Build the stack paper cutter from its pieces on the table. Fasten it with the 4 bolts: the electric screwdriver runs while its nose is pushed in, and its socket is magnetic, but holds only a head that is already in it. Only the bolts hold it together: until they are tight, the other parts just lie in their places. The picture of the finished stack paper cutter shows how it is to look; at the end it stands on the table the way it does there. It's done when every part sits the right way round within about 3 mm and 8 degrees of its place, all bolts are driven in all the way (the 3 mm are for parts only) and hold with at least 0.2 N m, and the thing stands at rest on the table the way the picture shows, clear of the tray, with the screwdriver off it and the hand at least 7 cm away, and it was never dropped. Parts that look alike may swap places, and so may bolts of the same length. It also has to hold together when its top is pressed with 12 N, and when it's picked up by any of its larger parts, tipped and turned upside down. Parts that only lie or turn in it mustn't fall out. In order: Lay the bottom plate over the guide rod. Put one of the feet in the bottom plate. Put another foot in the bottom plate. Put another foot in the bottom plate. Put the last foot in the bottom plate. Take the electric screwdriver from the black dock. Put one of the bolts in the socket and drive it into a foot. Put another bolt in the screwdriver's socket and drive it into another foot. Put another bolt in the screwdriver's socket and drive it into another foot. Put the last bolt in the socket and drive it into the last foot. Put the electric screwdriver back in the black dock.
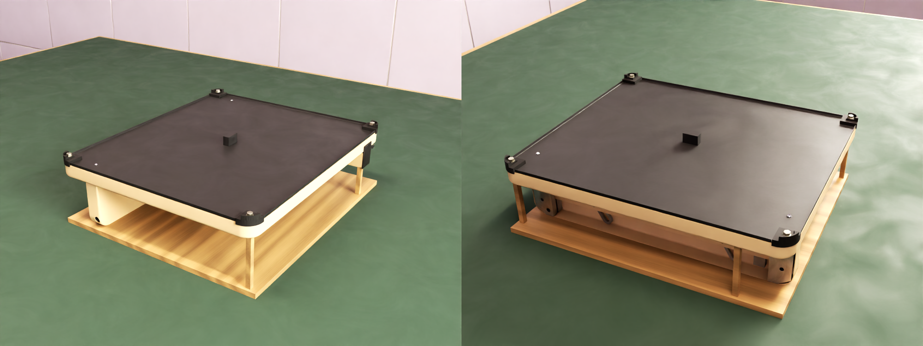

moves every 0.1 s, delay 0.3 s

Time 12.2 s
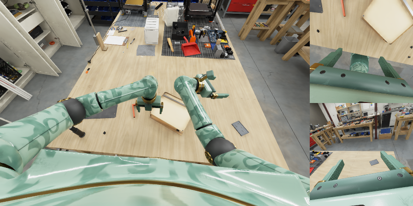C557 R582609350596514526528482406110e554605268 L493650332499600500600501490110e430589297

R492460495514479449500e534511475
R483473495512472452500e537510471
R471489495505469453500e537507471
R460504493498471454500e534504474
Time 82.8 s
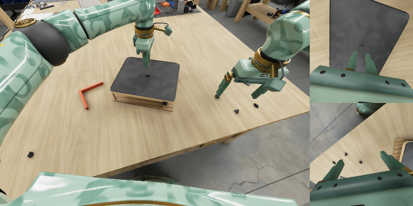C557 R571587311501600501400501509110e626533265 L492592362501600500482500402025e438540313

R516516505500531500500
R520519505501537500500
R521521505501542500500
R521522504500543500500
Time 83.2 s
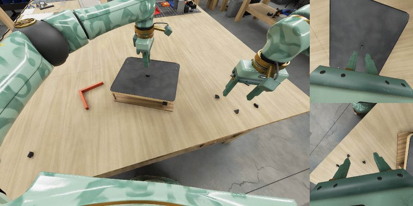C557 R575591312501600500405501533046e627536263 L492592362501600500482500402025e438540313

R521522505500544500500
R522522505500545499500
R522522506501545499500
R521522506501544500500
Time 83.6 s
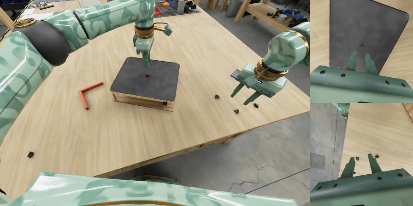C557 R583600315501600500441501581040e629542259 L492592362501600500482500402025e438540313

R520522506501543500500
R521522506500542500500
R520521505500539500500
R516520504501532500500
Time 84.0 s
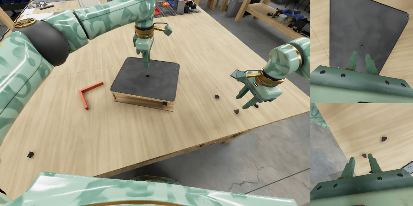C557 R592610318501600500502500600040e630547256 L492592362501600500482500402025e438540313

R512517503501523499500
R507512502500513499500
R503507501500505500500
hold
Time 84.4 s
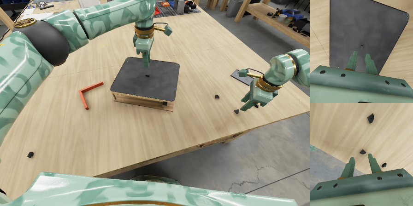C557 R599619321501600499551500586040e630551255 L491592362501600500482500402025e438540313

R500500499501500500500
hold
hold
hold
